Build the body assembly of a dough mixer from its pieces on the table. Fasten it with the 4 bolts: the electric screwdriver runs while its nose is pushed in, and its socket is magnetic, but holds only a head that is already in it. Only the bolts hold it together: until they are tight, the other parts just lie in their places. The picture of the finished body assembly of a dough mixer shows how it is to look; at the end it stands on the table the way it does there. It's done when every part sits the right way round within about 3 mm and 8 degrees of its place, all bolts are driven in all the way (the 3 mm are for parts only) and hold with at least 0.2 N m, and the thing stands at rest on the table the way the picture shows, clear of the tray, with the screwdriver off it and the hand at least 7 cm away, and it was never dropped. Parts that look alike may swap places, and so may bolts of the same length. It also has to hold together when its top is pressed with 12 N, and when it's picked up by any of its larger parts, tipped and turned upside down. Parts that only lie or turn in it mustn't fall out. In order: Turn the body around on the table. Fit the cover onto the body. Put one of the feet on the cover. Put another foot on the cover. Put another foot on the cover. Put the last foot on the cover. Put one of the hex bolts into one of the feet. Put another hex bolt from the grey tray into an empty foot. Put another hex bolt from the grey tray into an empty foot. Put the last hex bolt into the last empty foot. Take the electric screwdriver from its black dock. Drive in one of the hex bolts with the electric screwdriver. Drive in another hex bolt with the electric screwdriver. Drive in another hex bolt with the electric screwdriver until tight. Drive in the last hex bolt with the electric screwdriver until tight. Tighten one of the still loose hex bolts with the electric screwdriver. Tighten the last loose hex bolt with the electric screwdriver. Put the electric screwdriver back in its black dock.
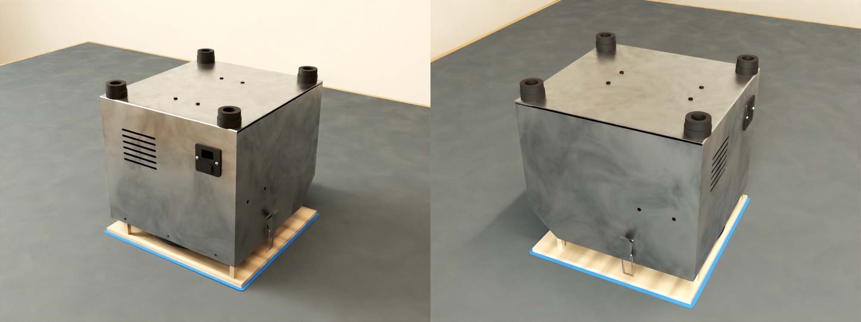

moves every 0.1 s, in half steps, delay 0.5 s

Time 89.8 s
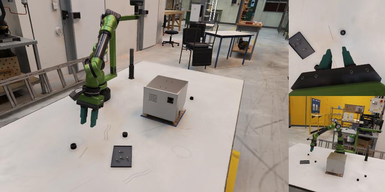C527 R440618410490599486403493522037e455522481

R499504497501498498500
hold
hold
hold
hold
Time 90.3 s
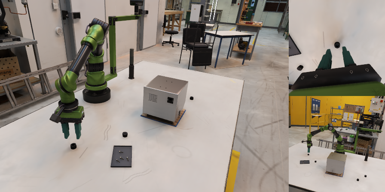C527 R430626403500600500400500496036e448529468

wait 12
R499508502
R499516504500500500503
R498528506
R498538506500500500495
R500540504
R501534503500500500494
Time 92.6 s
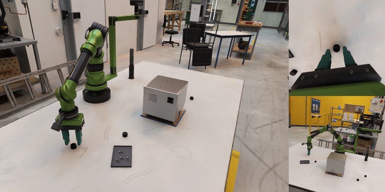C527 R430636404500600500400500496031e448533464

hold
hold
R500500500500500500494
hold
R500500500500500500494
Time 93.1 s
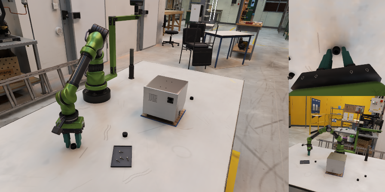C527 R430638404500600500400500496033e448534463

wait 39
R502494501
R504486501
R515474510500506500500
R530462522500514500500
R552458537500522500500
R572460553500528500500
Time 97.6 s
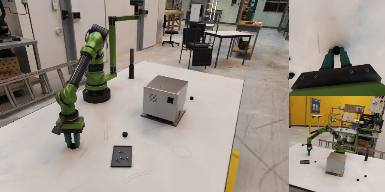C527 R430638404500600500400500496023e448534464

R581462561502530501500
R582462564502530501500
R581462563502530501500
R581458563500530500500
R578456564500530500500
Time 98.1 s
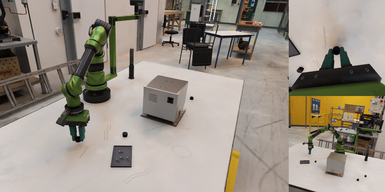C527 R438629410500600500400500508023e454526475

R575454566502530501500
R574452565503530499500
R574450563501530498500e475476555
R574446563500530500500
R572444564502528501500
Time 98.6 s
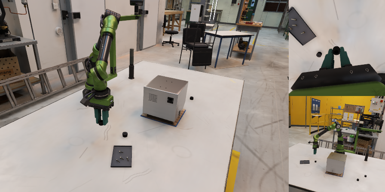C527 R460618427500600499406500535023e458517495

R567442565502528501500
R565442566500528500500
R565440564501528498500
R564438563503528499500
R560444562502526501500
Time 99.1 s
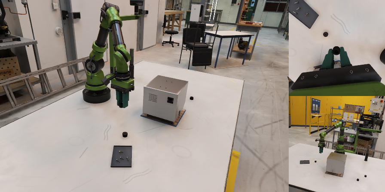C527 R480605445500600499419500559023e452511509

R555452558500524500500
R542468542500518500500
R524484526502510501500
R512496513503506499500
hold
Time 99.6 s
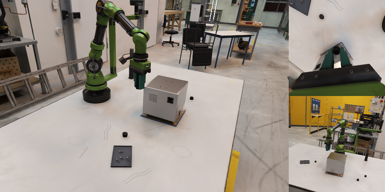C527 R496590460500600500435500576023e446509515

R500500500500500500500
hold
hold
hold
hold
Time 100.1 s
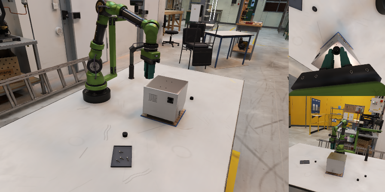C527 R506583470500600500446500584023e446509517

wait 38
R500506500
R500514500
R498526499
R498536499
R500538500
R500530500
R499520497
R499512497
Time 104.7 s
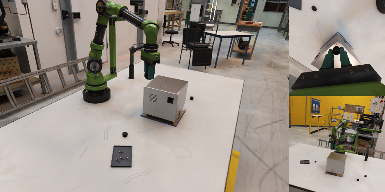C527 R506585470500600500446500584023e447509517

R500506500
hold
hold
hold
hold
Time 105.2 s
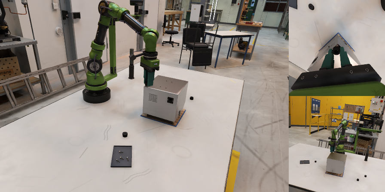C527 R505592470500600500446500584023e449510517

R500500500500500500515
R500500500500500500509
hold
hold
hold
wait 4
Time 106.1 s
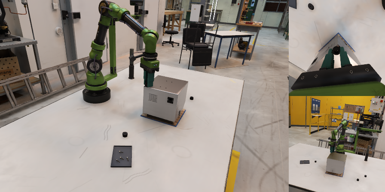C527 R505593470500600500446500584030e449510517

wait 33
R500498500
R500492500
R501484498
R500470496501494498500
R501460487501486496504
R499464470503470493500
R498478450504454491500
R495498436505444487500
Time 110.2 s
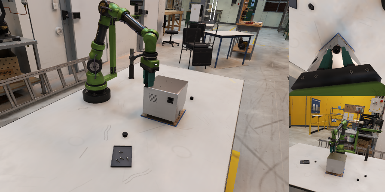C527 R505592470500600500446500584032e449510517

R491516428504438484500
R489528429501436481500
R487534433499436480500
R487538439499436480500
R484538442497438480503
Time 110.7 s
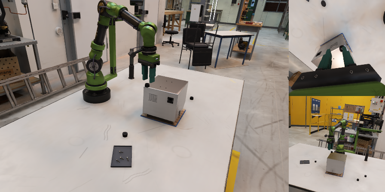C527 R505585460507600505422503563036e450510514

R482536446493438478500
R481536450492438477500
R480536452492438477500
R479536455490438475503
R477536459489438474503
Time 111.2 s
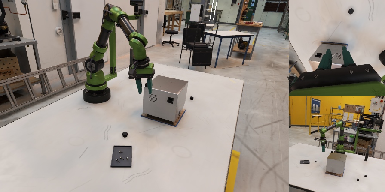C527 R501594442519597513402518510036e458515502

R476534461487440473503
R473534464487442473497
R472534468486442471500
R471534470484442470500
R468534473482444469507
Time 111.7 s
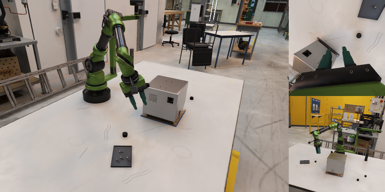C527 R496603430531593520419537455039e460521488

R466532476480446469500
R467530481478446468500
R465530486478446468500
R463532490476448467500
R464532495475448465500
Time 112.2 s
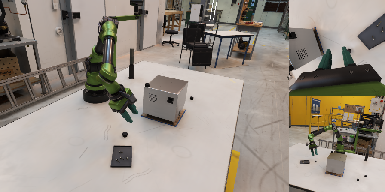C527 R488613421543586527466543417036e456528474

R467530502475450465500
R473530509476454467500
R480528512477460472500
R490522509483472478500
R497514507491484486500
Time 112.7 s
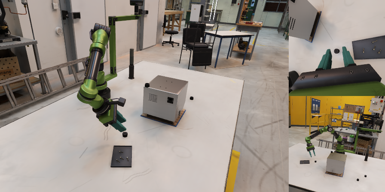C527 R478621417553578534522526406036e449534464

R500506504496492494500
hold
hold
hold
hold
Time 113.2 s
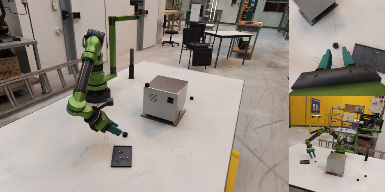C527 R474627420560571538553501415036e445538459

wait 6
R505504504
R509510510
R516520515
R519526518500500500503
R521524517
R518520514500500500496
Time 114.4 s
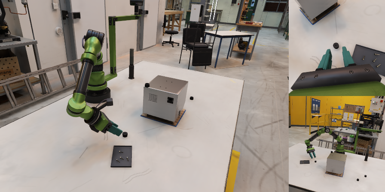C527 R474628420559571538554500416036e445538459

R515518512
R512516509
R509510505
R507506503
R504504501
